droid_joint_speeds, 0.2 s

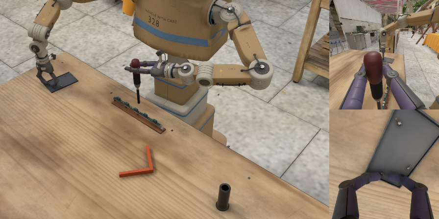R joints 93 44 -124 63 -60 15 14, 443 -468 7, 0 0 -100, -14 99 0, 14, tips 0 -15 130, 0 15 131. L joints 63 52 -76 122 -12 11 159, 363 20 274, 13 -99 -10, -99 -14 2, 10, tips 0 -10 149, 0 -36 157. Torso joints 456. Base. Camera 1352 844 1178, -61 -42 -67, -56 83 -1

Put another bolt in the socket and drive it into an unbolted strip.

[-0.05, -0.02, 0.00, -0.03, 0.04, 0.00, 0.00, 0.89, 0.000, 0.000, 0.000, 0.000, 0.000, 0.000, 0.00, 0.00, 0.00, 0.00, 0.00, 0.00, 0.00, 1.00, 0.000, 0.005, 0.010, 0.000, 0.000, 0.000, 0.000, 0.000, 0.000, 0.00]
